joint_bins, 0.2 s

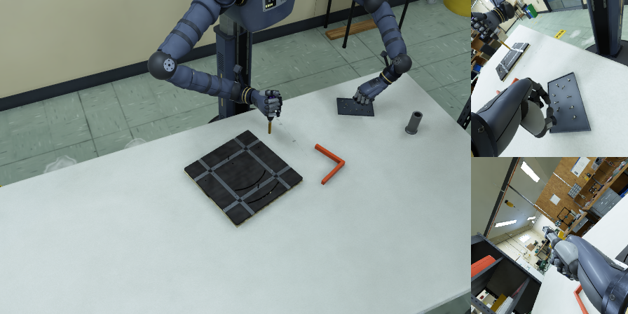R joints 48 71 -107 124 99 73 38, 442 -215 261, 63 77 14, 74 -64 18, 0, tips 67 94 80, 22 35 68, 5 30 60, -11 27 56, -28 41 72. L joints 53 36 -70 70 -78 76 86, 503 175 43, 1 -1 -100, 45 89 0, 0, tips 17 -35 106, 18 -58 108, 7 -44 74, -10 -40 66, -21 -39 60. Torso joints 736. Base. Camera 1246 -1119 1369, -49 41 -77, 64 77 0

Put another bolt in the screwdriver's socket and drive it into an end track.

134 111 134 122 128 106 128 0 128 128 128 128 128 128 128 128 128 128 128 128 128 128 128 130 122 122 124 126 141 108 2 128 128 128 128 128 128 128 128 128 128 128 128 128 128 128 128 128 128 128
